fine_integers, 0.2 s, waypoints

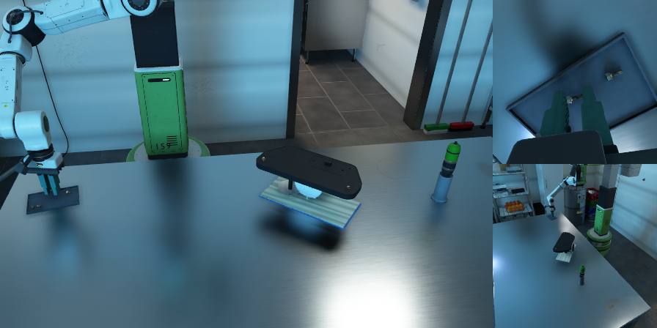R 567 -322 28, 0 0 -100, 21 98 0, 17. Base. Camera 1736 107 844, -83 12 -55, 14 99 0
56723,-32240,2767,3354,31224,20,1682,0,0,0

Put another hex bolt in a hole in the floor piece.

57131,-32342,2908,5762,30870,20,1391,11,-17,0
